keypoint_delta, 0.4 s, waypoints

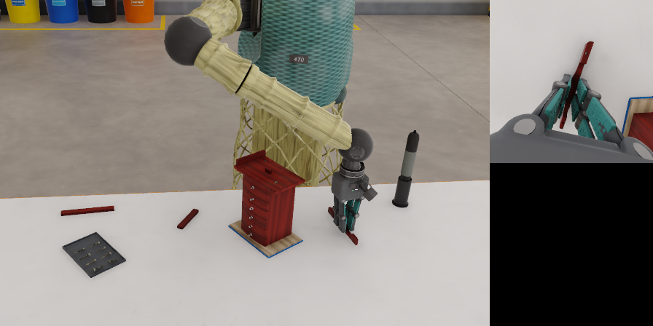R 292 821 1170, 0 100 0, -95 0 -32, 13. Base. Camera 854, 1 49 87, 100 -3 0

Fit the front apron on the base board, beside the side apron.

R500422500483501503517501496 B500500500
